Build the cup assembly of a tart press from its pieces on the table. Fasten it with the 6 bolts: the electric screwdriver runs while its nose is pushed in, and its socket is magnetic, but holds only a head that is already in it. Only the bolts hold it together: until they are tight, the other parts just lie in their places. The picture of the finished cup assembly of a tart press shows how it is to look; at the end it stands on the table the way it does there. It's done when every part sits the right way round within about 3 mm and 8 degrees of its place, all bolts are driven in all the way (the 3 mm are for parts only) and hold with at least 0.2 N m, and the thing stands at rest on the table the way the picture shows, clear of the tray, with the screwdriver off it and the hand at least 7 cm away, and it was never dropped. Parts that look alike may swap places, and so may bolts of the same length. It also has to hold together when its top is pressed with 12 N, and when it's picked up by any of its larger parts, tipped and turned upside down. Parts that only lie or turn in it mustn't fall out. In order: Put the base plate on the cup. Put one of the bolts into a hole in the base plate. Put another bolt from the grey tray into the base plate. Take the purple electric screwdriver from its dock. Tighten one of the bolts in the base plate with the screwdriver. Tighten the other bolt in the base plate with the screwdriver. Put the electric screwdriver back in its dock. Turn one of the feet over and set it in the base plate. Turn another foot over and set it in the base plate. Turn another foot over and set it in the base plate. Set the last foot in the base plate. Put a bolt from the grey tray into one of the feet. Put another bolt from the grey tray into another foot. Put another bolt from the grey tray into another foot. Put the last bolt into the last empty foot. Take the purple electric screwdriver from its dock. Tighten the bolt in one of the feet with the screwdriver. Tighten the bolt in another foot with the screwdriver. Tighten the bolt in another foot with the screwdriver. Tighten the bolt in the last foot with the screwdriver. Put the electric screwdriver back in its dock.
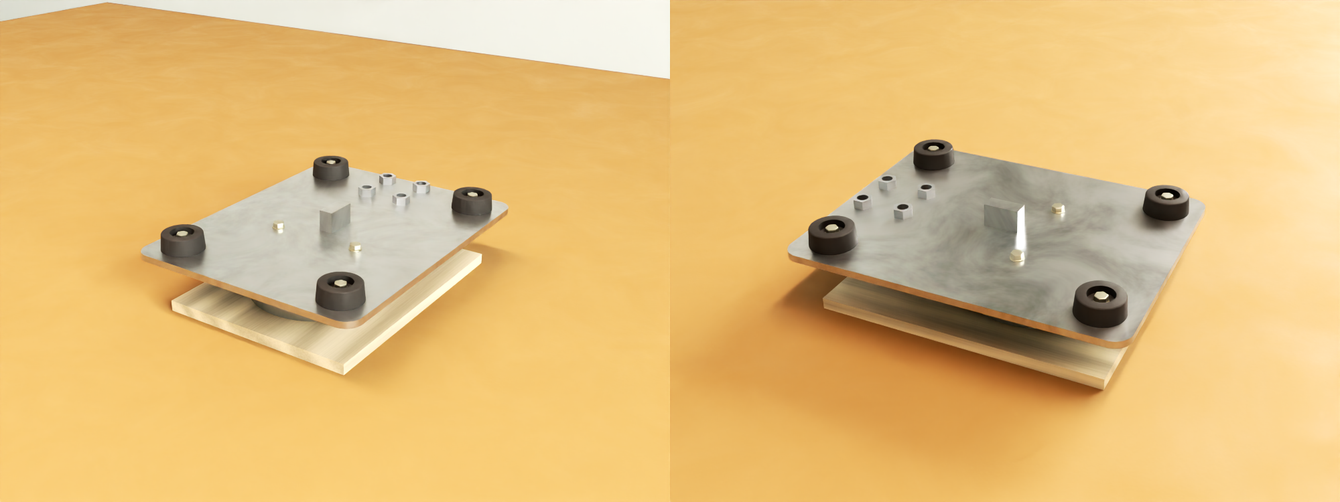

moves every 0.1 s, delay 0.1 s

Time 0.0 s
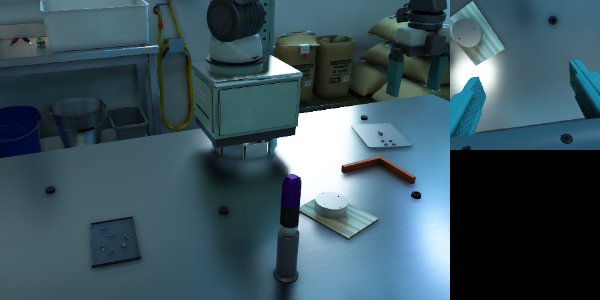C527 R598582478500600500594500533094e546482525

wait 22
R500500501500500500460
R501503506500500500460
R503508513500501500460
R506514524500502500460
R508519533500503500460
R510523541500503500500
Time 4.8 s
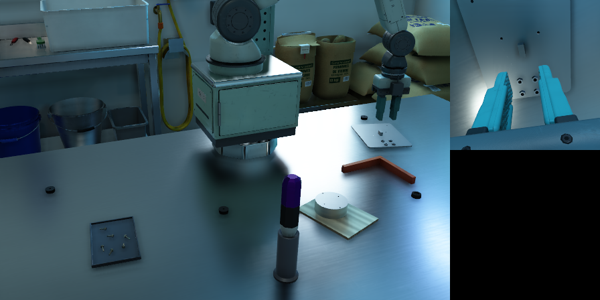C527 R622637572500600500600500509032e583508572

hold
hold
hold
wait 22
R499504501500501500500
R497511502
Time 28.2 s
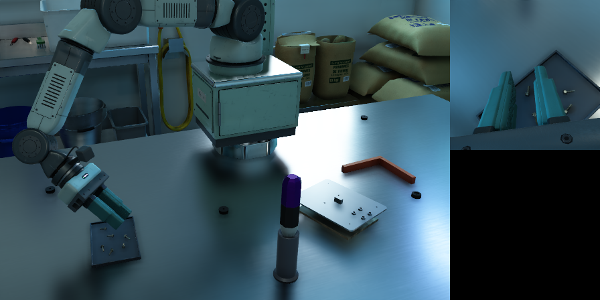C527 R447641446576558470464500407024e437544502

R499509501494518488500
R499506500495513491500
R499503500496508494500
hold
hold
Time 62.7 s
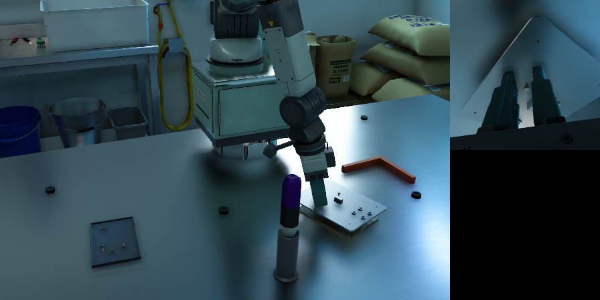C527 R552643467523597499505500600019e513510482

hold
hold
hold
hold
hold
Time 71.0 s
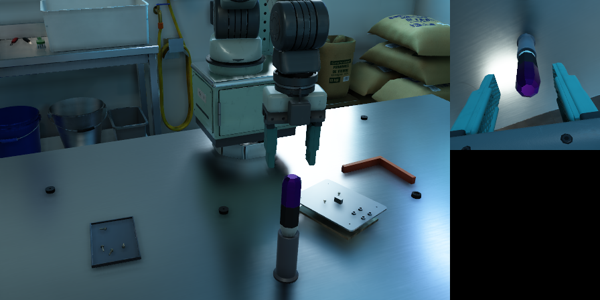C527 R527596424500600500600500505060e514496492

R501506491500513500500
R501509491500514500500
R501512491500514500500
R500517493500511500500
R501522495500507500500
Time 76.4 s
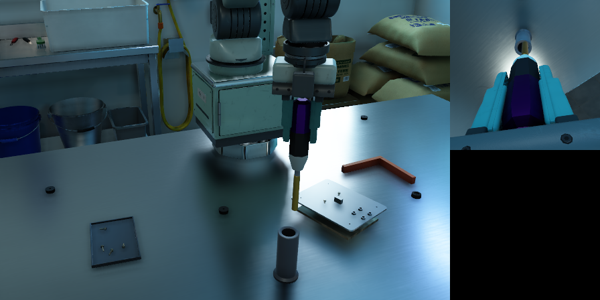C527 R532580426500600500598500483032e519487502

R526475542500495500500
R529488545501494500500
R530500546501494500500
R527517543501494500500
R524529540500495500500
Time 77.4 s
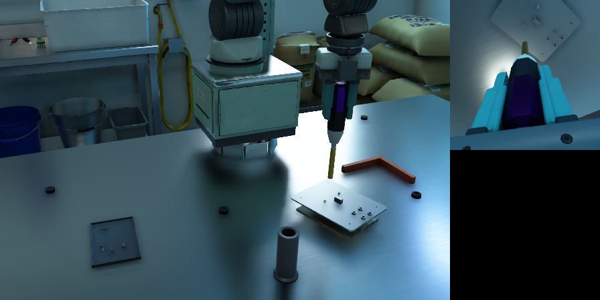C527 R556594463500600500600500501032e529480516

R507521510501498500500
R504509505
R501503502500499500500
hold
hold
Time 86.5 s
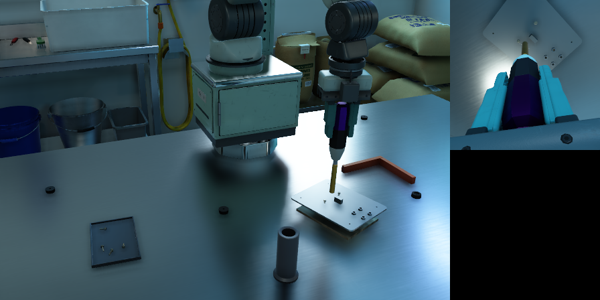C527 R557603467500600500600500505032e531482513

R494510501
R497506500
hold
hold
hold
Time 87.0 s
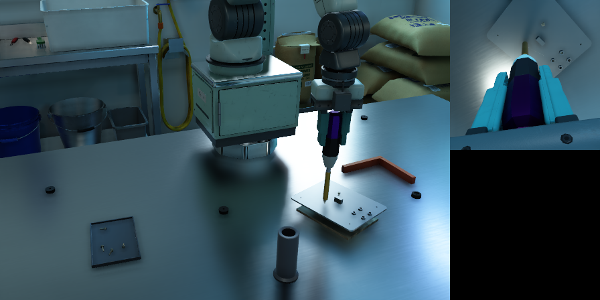C527 R555607467500600500600500505032e531484511

hold
R500499500
R500501500
R500504500
R500505500
R500505500
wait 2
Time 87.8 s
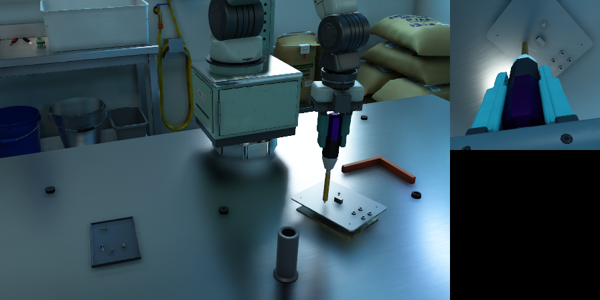C527 R555608467500600500600500505032e531484510

hold
hold
R500504500
hold
hold
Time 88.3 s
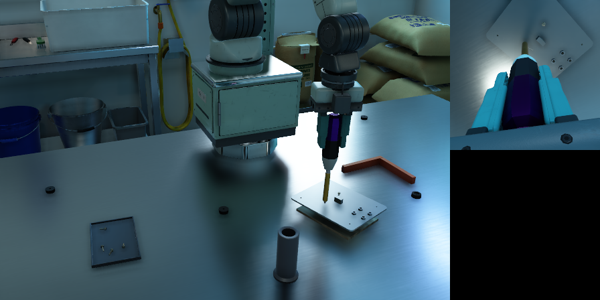C527 R555608467500600500600500505032e531484510

hold
R500503500
R500504500
hold
hold
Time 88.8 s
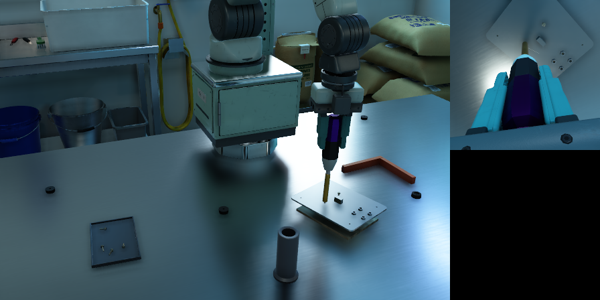C527 R555609467500600500600500505032e531485510

R500503501
hold
R500504501
hold
hold
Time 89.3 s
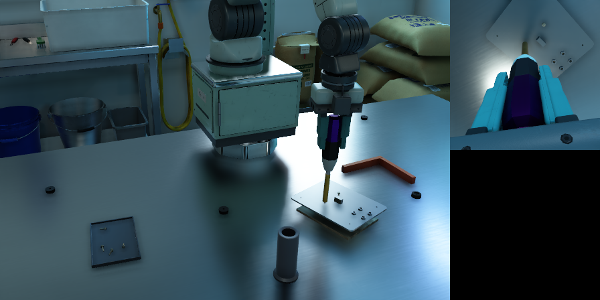C527 R555609467500600500600500505032e532485510

hold
R500504500
hold
hold
hold
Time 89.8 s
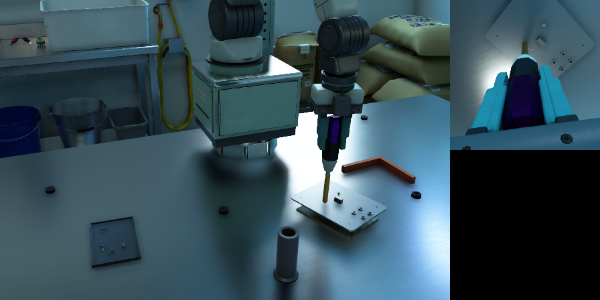C527 R555609467500600500600500505032e532485510

hold
R500504501
hold
hold
hold
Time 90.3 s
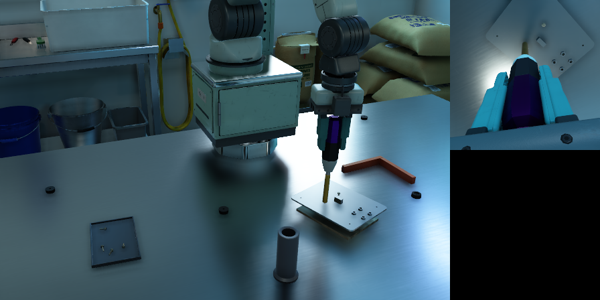C527 R555609467500600500600500505032e532485510

R500504500
hold
hold
hold
hold
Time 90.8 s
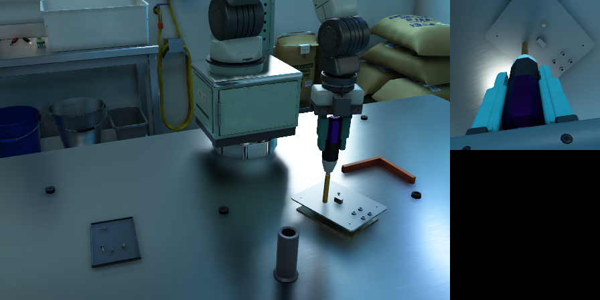C527 R555609467500600500600500505032e532485509

R500504501
hold
hold
hold
hold
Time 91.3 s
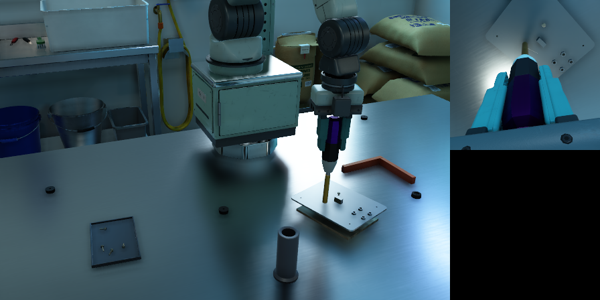C527 R555610467500600500600500505032e532485509

R500504500
hold
hold
hold
R500504501
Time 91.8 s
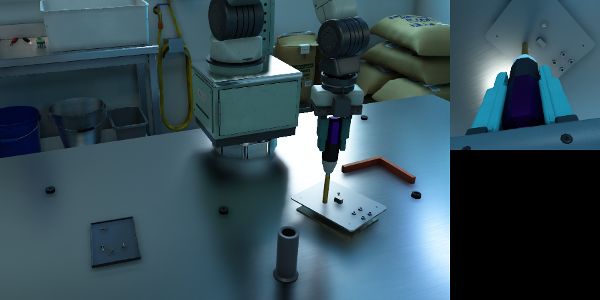C527 R555610467500600500600500505032e532485509

hold
hold
hold
hold
hold
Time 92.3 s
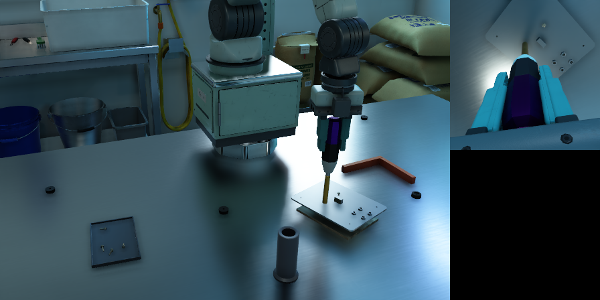C527 R555610467500600500600500505032e532485509

hold
hold
hold
Re510502502
hold
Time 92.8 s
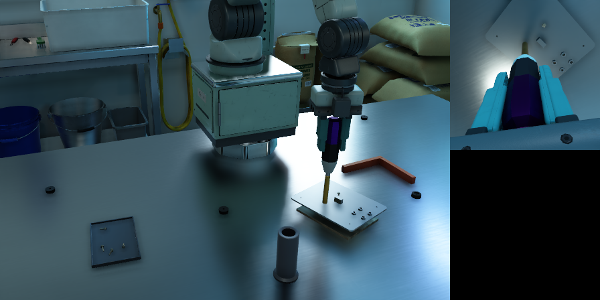C527 R555610467500600500600500505033e533485510

R500502501
R500498500
R499492500
R500488501
R501484501
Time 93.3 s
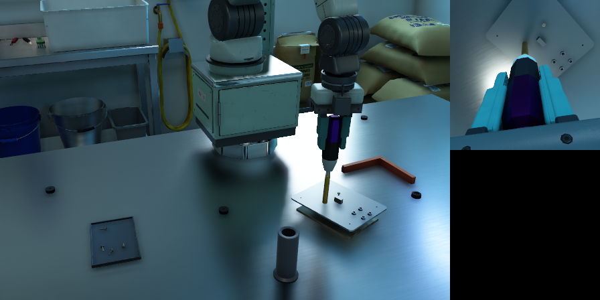C527 R555608467500600500600500505033e533484512

R506484504500497500500
R512486508500493500500
R522491515500487500500
R529495519500483500500
R527498518500485500500
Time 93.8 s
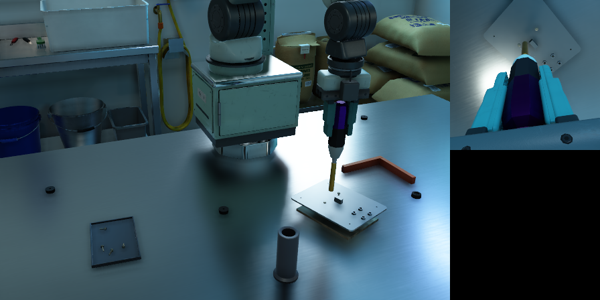C527 R561602472500600500598500518033e534481517

R519499512500490500500
R510500506500495500500
hold
R500499500
hold
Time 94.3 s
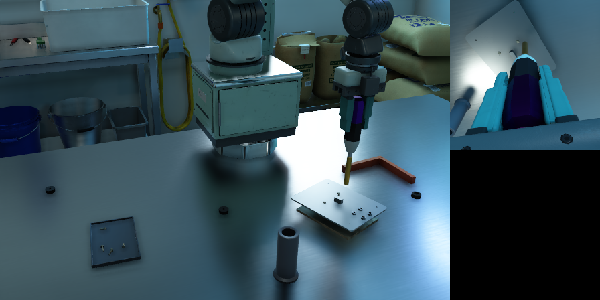C527 R568602476500600500595500530033e536481518

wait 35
R497501500
R493506499
R490510498
R492511498
R495507499
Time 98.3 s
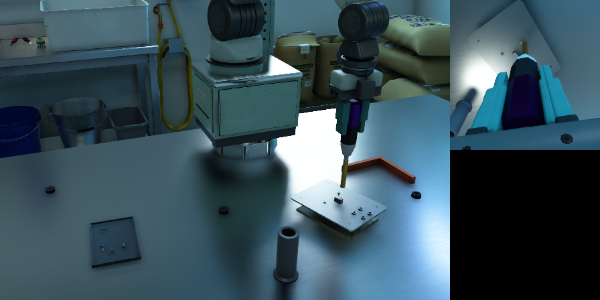C527 R565605475500600500595500530033e536482516

hold
R499500500
hold
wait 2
R500500500
R500502500
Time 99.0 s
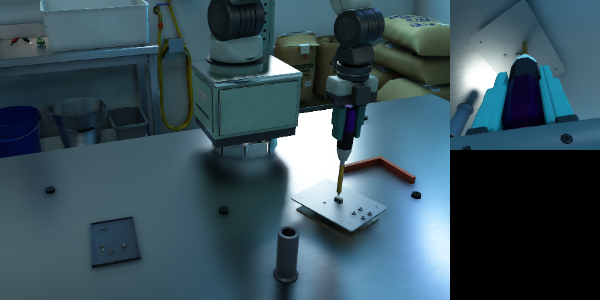C527 R564607475500600500595500530033e536483515

R500504500
R500505500
R500505500
hold
hold
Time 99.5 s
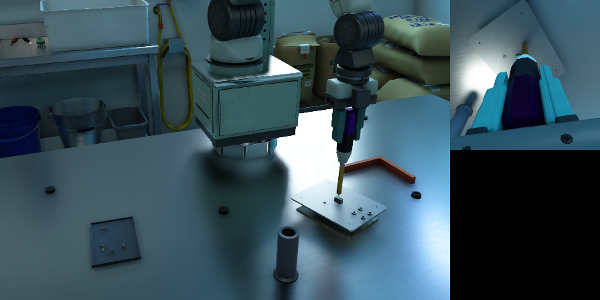C527 R565608475500600500595500530033e537484514

R500503500
hold
hold
R500503500
hold
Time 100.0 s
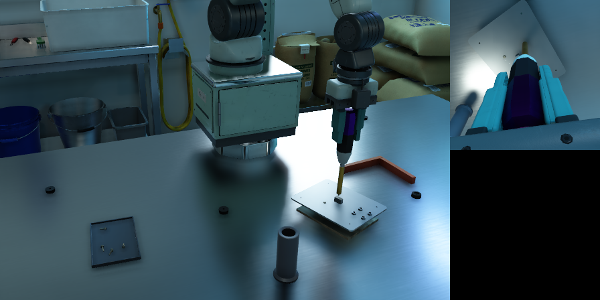C527 R565609475500600500595500530033e537484514

R500503500
R500503500
hold
hold
R500503500
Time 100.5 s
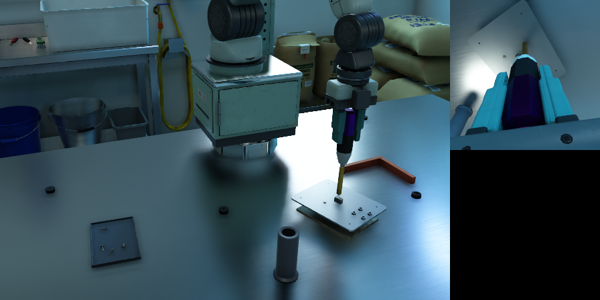C527 R565609475500600500595500530033e537484514

hold
R500504500
hold
hold
hold
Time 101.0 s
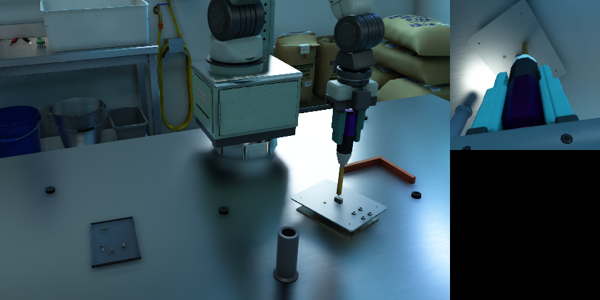C527 R565609475500600500595500530033e537484514

hold
hold
hold
hold
R500504500
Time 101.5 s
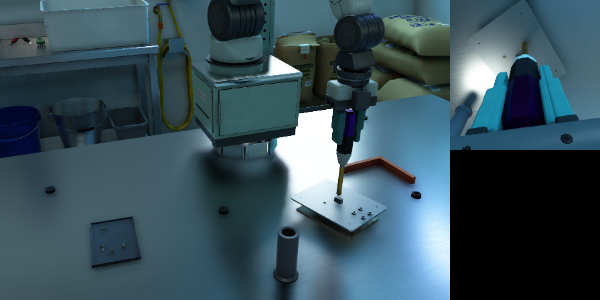C527 R565609475500600500595500530033e537484514

hold
hold
hold
hold
hold
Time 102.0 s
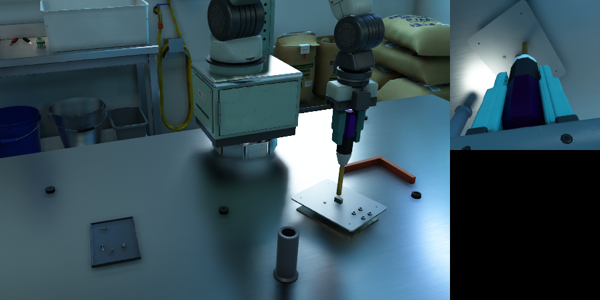C527 R565609475500600500595500530033e537484514

hold
hold
R500504500
hold
hold
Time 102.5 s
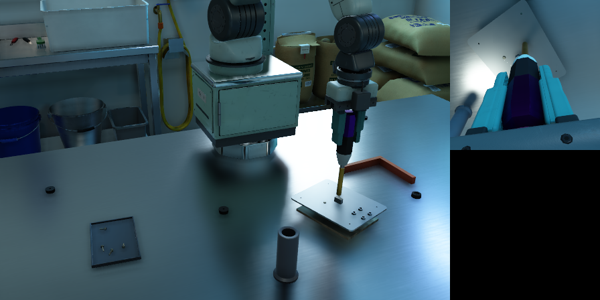C527 R565610475500600500595500530033e537484514

hold
hold
hold
hold
hold
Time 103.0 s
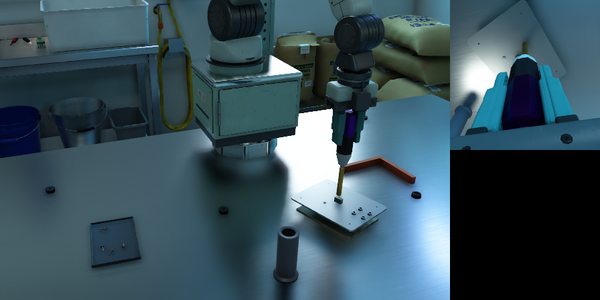C527 R565610475500600500595500530033e537484514

R500504500
hold
hold
hold
hold
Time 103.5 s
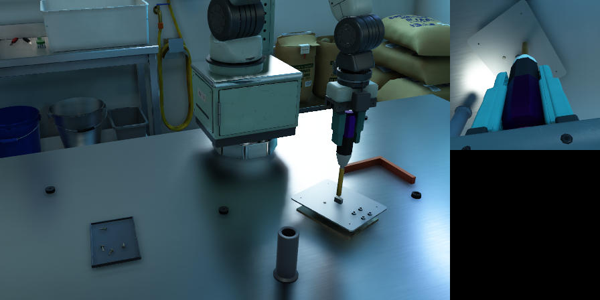C527 R565610475500600500595500530033e538485513

hold
hold
R500504500
hold
hold
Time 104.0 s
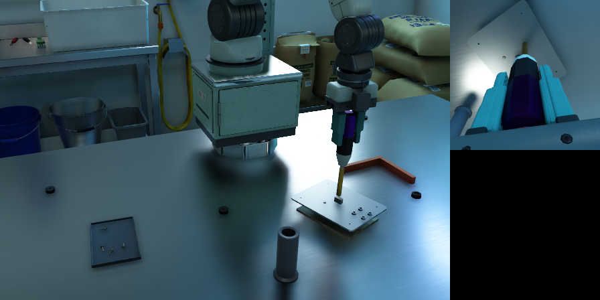C527 R565610475500600500595500530033e538485513

hold
hold
Re505502500
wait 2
R500500500
R499494500
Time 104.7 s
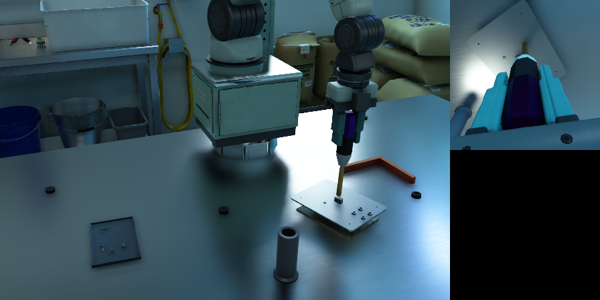C527 R565610475500600500595500530033e538484514

R499489500
R500486500
R499484497
R496484494500502500500
R490482484500505500500
